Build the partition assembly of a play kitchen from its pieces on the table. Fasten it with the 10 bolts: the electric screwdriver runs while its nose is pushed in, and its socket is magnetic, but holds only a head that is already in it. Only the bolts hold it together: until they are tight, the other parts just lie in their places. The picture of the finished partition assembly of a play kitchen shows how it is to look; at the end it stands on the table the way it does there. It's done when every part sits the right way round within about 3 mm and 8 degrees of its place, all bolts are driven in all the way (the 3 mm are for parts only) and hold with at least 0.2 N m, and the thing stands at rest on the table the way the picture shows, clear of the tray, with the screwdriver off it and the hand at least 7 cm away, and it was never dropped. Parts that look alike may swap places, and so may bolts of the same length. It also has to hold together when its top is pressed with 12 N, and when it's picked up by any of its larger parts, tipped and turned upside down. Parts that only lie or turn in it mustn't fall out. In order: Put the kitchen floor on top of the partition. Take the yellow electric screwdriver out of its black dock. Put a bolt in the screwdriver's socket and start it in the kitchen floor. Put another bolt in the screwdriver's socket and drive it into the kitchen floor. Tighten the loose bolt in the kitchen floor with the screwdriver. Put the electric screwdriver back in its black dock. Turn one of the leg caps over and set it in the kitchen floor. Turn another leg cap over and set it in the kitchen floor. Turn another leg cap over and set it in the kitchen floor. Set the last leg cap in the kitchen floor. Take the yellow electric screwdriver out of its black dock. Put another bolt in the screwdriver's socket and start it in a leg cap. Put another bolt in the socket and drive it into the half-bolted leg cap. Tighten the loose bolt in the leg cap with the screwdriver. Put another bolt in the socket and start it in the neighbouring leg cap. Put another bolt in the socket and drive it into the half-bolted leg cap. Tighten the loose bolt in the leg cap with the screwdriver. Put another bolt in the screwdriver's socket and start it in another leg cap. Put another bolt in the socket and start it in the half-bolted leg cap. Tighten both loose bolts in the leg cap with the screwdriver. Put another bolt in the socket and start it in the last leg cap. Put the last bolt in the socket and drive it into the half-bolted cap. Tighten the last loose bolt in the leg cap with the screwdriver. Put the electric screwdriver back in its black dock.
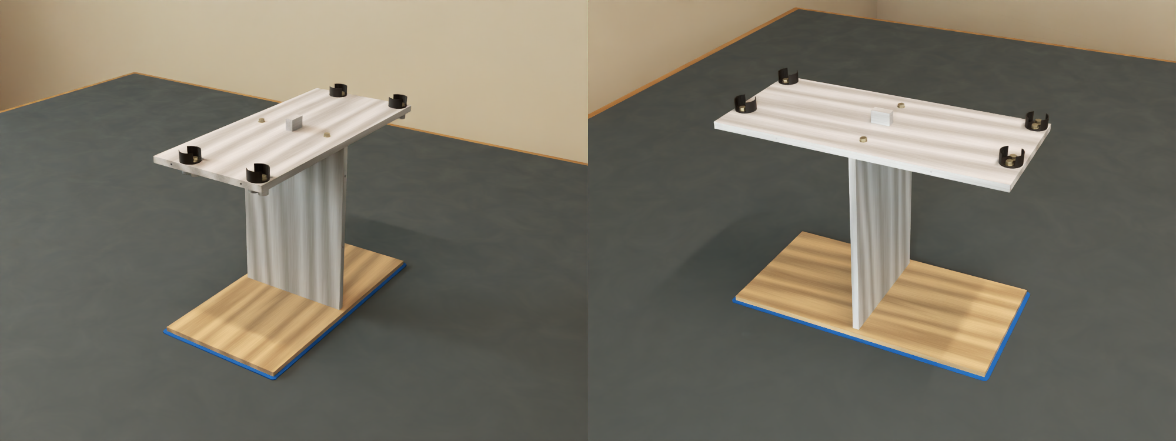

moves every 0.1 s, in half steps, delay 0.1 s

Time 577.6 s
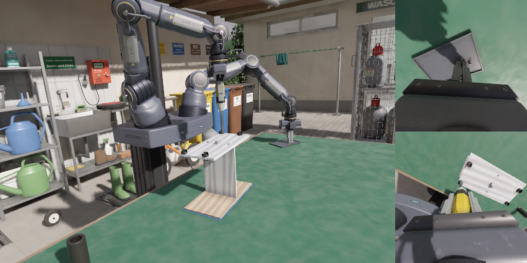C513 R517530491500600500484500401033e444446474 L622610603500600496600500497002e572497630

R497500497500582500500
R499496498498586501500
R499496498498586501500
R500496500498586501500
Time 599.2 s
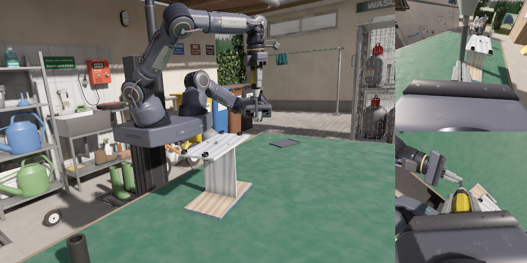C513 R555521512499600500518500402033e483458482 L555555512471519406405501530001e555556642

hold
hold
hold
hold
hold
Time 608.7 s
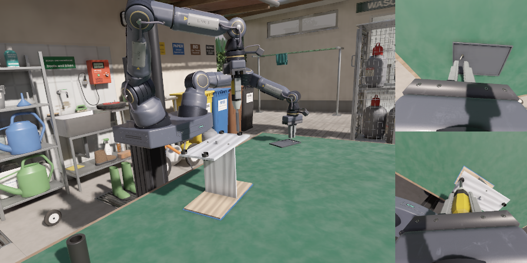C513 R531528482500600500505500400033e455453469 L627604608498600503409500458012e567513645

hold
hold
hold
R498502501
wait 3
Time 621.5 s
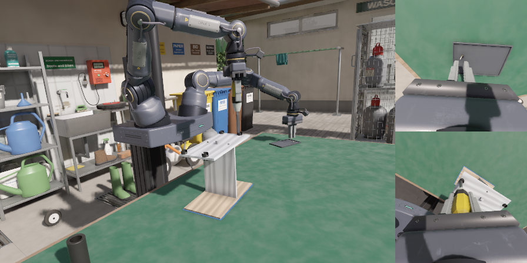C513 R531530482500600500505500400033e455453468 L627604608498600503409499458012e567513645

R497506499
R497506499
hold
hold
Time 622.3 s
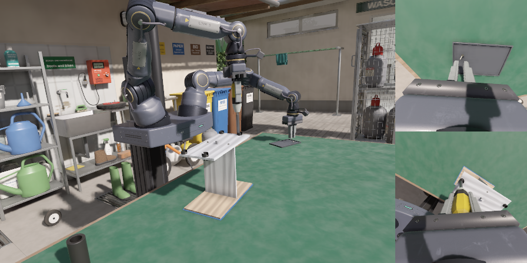C513 R531531482500600500505500400033e455453468 L627604608498600503409499458012e567513645

hold
hold
R498502501
R497498499
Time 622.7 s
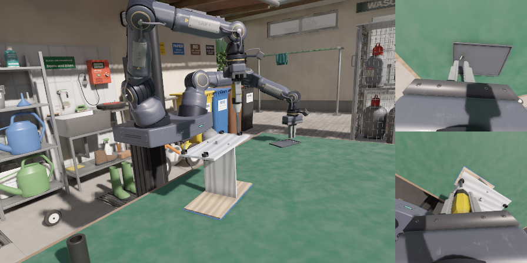C513 R531531482500600500505500400033e456453468 L627604608498600503409499458012e567513645

R497498499
R497498499
hold
hold
hold
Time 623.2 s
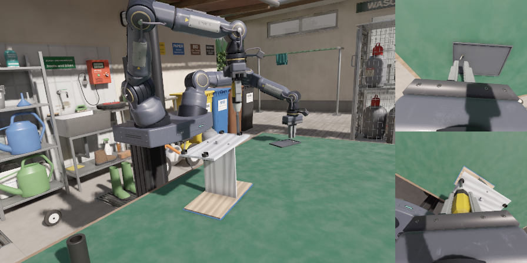C513 R531530482500600500505500400033e456453468 L627604608498600503409499458012e567513645

hold
hold
hold
hold
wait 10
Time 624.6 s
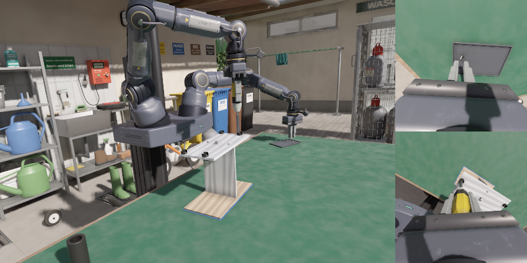C513 R531530482500600500505500400033e456453468 L627604608498600503409499458012e567513645

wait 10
L497498499
L498506496500498500500
L498516496500496500500
L498520496e501522497
Re501502497 L497516499
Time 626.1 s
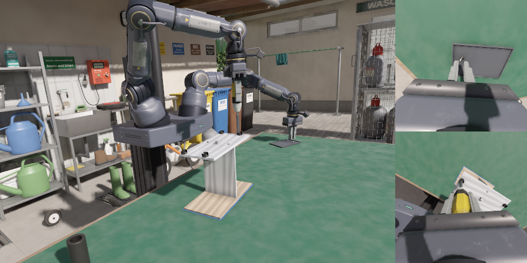C513 R531530482500600500504500400033e455454468 L627607607498600503410499457012e567516644

L498512501
L500508500
L497510499
L498504501
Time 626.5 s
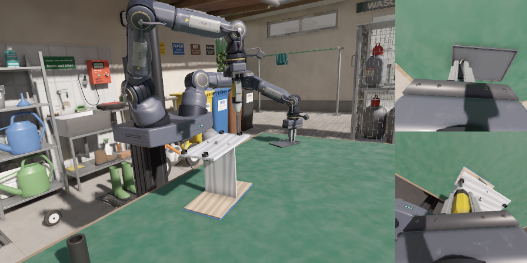C513 R531530482500600500505500400033e456453468 L627610607498600503410499457012e568517643

hold
hold
L498498501500498500488
hold
hold
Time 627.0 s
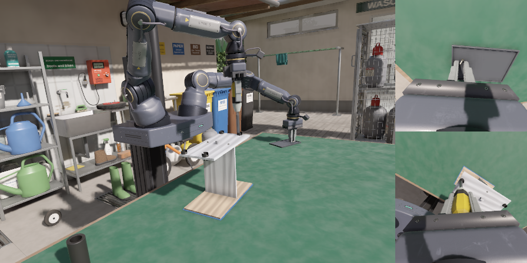C513 R531530482500600500505500400033e456453468 L627610608498600503410499456012e568517644

hold
hold
hold
hold
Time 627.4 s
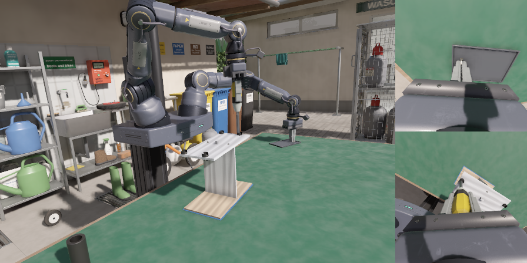C513 R531530482500600500505500400033e456453468 L627610608498600503410499456002e568517644

hold
hold
L497498499
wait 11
R497494499 L497486499
R497486499 L497472497
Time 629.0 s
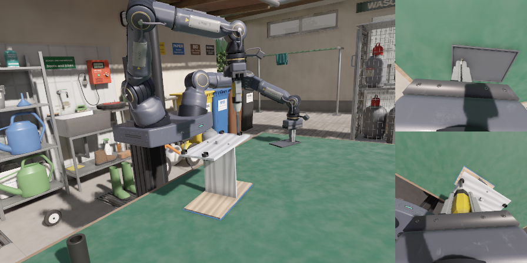C513 R531530482500600500505500400033e456453468 L627609607498600503410499456002e568517644

R496474502 L487458484496502500500
R498462505 L472450468492506501500
R505458513 L452446446483510505500e486478523
R515458522 L438448428473514509500
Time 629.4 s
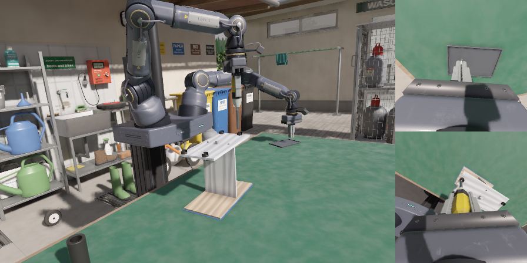C513 R531524483500600500504500400033e455451470 L622600601497600497409496460002e566511647

R528458536 L429452416463520509500
R534460547 L426458413456522509500
R537466550 L426460413455522507500
R543470552 L423460406453522506500e476538531
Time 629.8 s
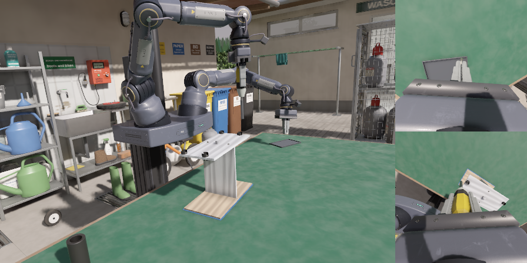C513 R539516492500600500505500400033e462451473 L607591583489595470404481477002e561512654

R543478552 L426462407454522504500
R543480554500502500500 L426462407453520502500
R541486553 L428460408453520502500
R537494550 L426462407452518500500
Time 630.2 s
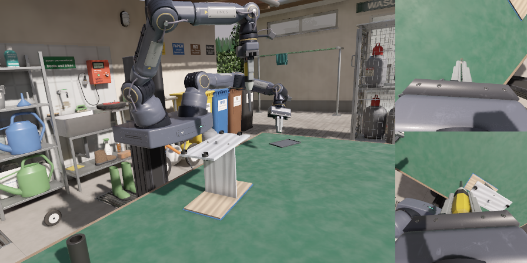C513 R548512503499600500504500400033e473454480 L592583564481580443403476499002e556521659

R531502539 L426460409452516498500
R522508528 L426458413453516495500e478582500
R511516517e522512500 L426460413453514495500
R503520507 L428462413452512494500
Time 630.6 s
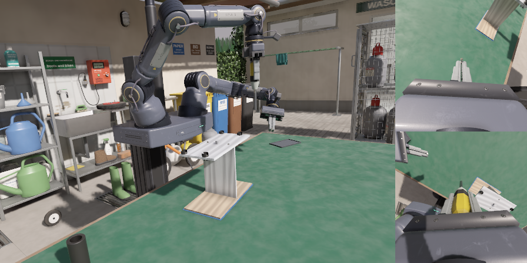C513 R554515510500600500504500400033e480456483 L577575546475558422403482518002e552537659

R498520501 L430460414450512494500
R498514501 L434456417451510492500
R498508501 L433452415456508492500
L437450413463504494500
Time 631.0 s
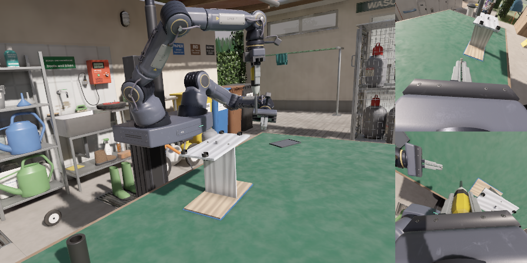C513 R554519510500600500504500400033e481457482 L564566528471530409404495529002e548555652

L448452424475502497500
L460454439486502497500
L475464460
L485474474
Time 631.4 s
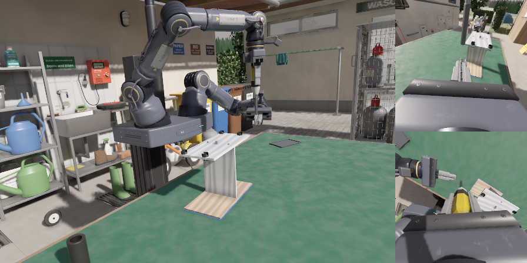C513 R554519510500600500504500400033e481457482 L555557514470519407405501531002e553558644

L493486488
L496494495
hold
hold
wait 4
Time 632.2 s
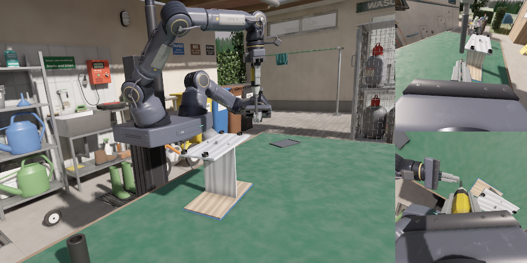C513 R554519510500600500504500400033e481457482 L555556513470519407405501531002e555557643

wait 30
R497500503
R499502507
R500504511
R498504512
R497504508
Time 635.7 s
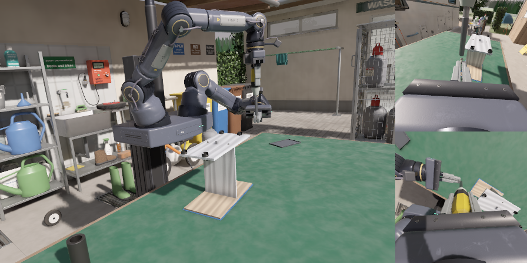C513 R555520512500600500504500400033e482458483 L555556513470519407405501531002e555557643

R497504503
R498502501
R498502501
hold
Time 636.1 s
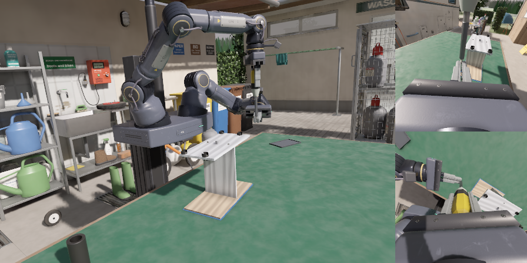C513 R555521513500600500504500400033e482458483 L555556513470520407405501531002e555557643

hold
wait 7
R498500501502516499500
R499498503502534499500
R498498501500552500500
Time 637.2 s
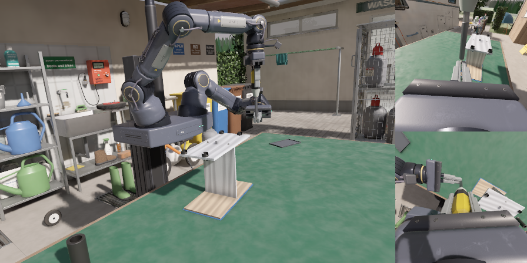C513 R555521513499600500492500400033e482458483 L555556513470520407405501530002e555557643

R499498498499560498500
R498498496499564498500
R494498496499566498500
R493498499499564498500e494492507
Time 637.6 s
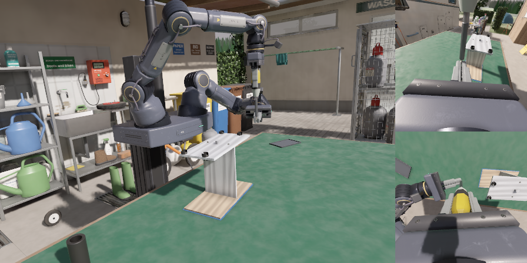C513 R555521512499600501448500414033e481455486 L555556513470520407405501530002e555557642

R493498503497560499500
R496498502498548501500
R499498503500536500500
R498500501500510500500
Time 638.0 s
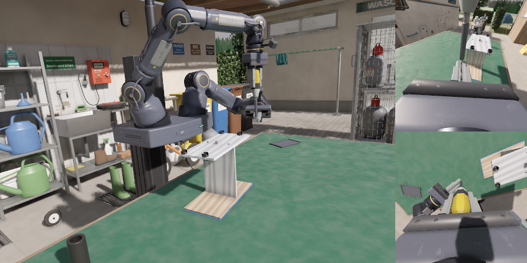C513 R555521513500600500421500438033e481454488 L555556513470520407405501531002e555557643

R497500499500486500500
R497500497502456499500
R497500497502430499500
R496500500500420500500 L497496499498500501500
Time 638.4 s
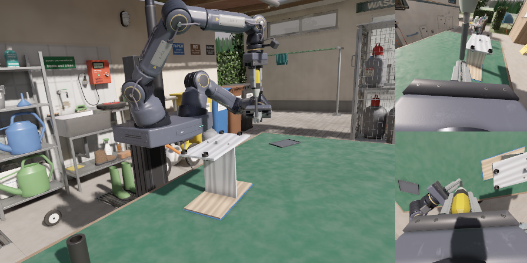C513 R555521512500600500442500418033e481455486 L555556513470520407405501530002e555557643

R496500502500426500500e508516482
R496500502500464500500
R497500499500508500500
R496500500500500500500
